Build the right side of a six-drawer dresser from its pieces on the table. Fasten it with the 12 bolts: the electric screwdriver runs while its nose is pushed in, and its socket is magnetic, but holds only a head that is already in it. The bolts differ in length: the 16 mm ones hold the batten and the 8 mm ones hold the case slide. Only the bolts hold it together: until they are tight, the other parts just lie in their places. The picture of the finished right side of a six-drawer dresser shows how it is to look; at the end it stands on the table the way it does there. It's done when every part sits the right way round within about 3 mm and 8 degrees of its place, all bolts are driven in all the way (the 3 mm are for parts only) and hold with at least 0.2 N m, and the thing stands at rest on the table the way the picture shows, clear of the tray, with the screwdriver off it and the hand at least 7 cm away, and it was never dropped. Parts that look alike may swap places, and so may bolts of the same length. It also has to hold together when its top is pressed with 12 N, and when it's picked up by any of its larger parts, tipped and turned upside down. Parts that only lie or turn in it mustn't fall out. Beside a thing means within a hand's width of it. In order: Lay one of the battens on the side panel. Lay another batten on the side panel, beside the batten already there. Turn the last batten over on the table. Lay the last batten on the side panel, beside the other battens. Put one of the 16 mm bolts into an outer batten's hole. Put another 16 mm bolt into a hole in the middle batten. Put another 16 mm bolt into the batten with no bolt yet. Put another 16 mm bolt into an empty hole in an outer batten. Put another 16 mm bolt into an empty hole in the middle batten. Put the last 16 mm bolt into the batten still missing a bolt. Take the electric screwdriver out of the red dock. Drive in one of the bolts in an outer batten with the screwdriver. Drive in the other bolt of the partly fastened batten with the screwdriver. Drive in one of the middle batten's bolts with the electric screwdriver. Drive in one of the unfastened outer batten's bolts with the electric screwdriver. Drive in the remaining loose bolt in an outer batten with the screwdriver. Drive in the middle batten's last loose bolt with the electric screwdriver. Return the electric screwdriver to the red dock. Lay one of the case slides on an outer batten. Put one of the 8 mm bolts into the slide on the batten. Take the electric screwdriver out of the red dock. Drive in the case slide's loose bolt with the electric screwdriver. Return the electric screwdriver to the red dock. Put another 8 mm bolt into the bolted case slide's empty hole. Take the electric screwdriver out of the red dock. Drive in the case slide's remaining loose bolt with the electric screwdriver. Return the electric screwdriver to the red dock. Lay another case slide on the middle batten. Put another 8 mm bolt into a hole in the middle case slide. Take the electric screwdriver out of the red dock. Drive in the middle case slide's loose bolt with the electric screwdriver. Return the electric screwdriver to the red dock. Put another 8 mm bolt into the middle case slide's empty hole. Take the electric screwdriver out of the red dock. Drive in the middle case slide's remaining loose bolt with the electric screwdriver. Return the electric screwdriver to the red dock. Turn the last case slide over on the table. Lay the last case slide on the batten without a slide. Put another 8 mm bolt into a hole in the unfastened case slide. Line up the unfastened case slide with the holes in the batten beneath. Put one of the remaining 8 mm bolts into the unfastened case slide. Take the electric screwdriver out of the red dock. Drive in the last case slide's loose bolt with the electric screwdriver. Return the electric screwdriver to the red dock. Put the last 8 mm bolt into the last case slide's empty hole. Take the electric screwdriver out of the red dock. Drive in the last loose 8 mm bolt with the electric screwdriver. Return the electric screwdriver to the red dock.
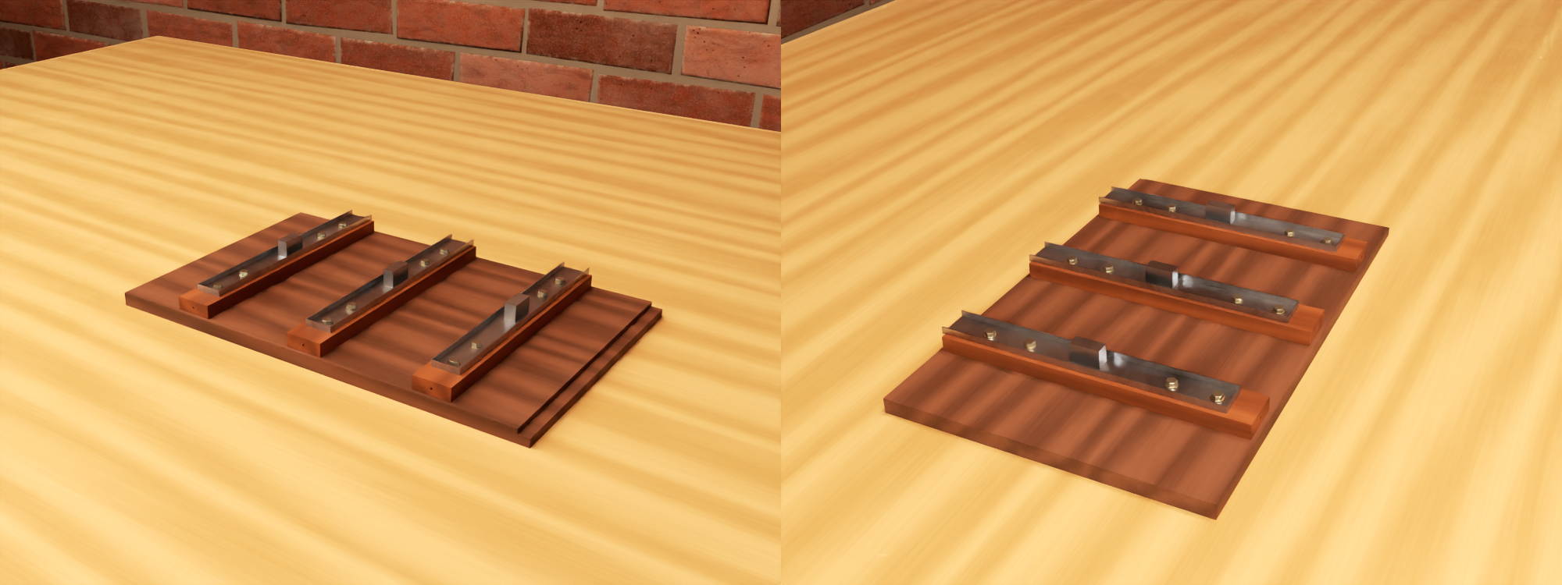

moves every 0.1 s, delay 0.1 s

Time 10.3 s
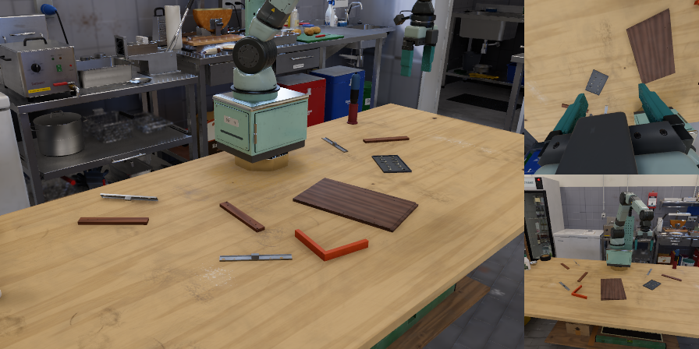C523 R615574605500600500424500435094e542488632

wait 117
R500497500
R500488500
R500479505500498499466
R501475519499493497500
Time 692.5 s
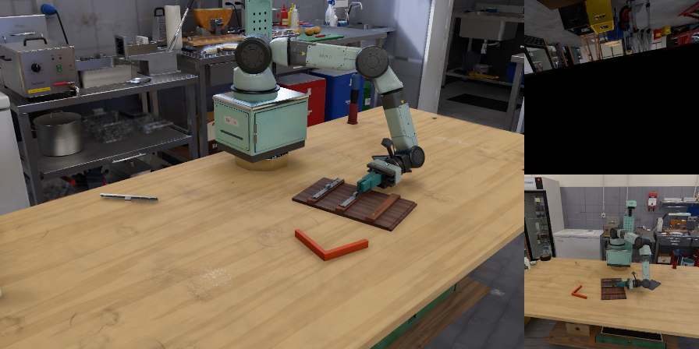C523 R576653579423516439562501422005e589571635

R500501500
hold
hold
hold
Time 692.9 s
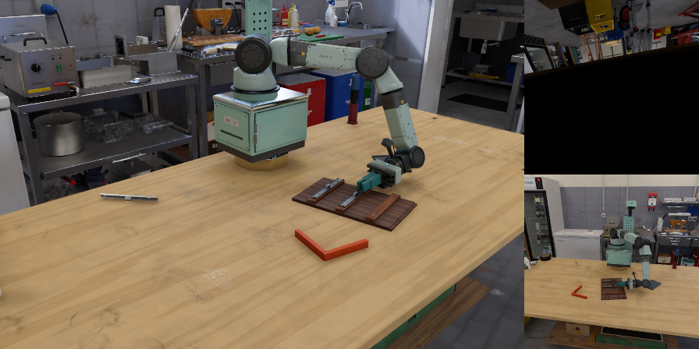C523 R576653579423516439562501422005e589571635

hold
hold
hold
hold
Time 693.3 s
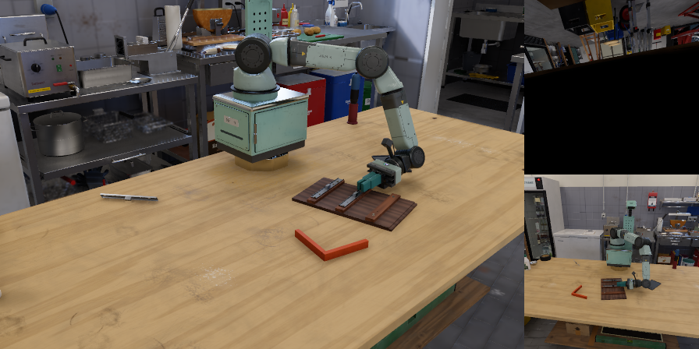C523 R576653579423516439562501422005e589571635

hold
R500501500500500499490e501500505
hold
R499501501500500500514
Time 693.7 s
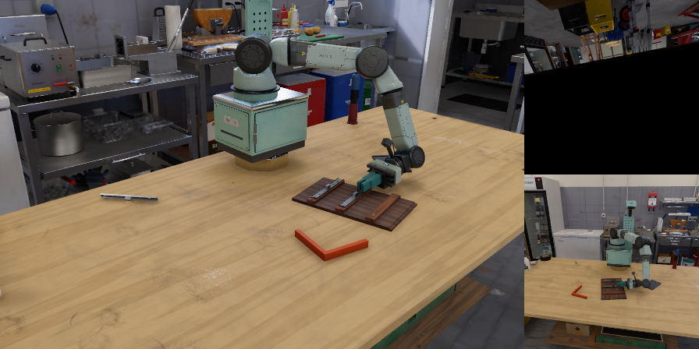C523 R576653579423516439562500422005e589571636

R499501501501500500511
hold
hold
hold
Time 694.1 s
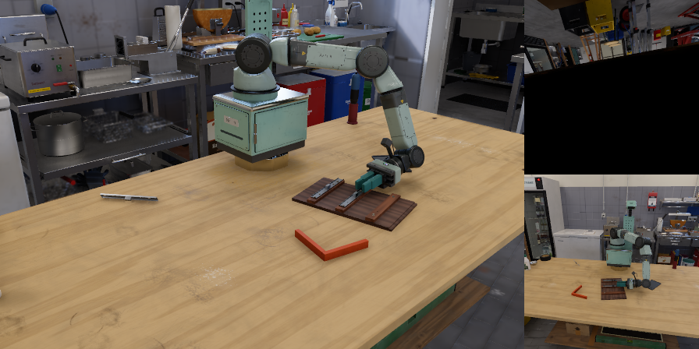C523 R576653580423516439562501422016e589571636

R501499499
R500498500
R500497500
R500495500500500500510
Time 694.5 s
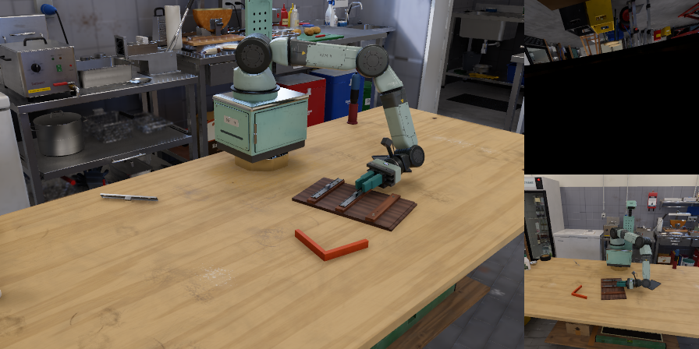C523 R576652580423517439562501422016e589570636

R500495500
R500496500
hold
hold
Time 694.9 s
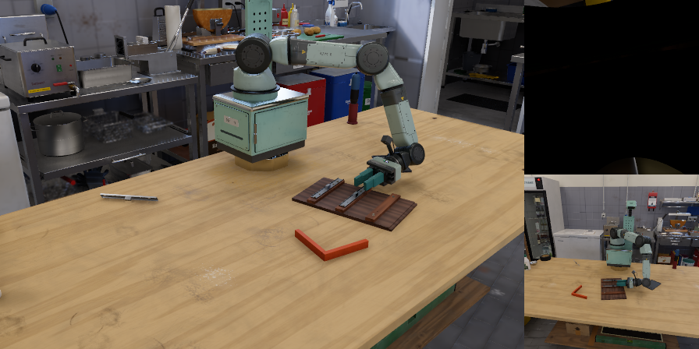C523 R576650580423517439562501422026e589569637

R500500499
hold
R500500500
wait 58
R500499500
R499490500
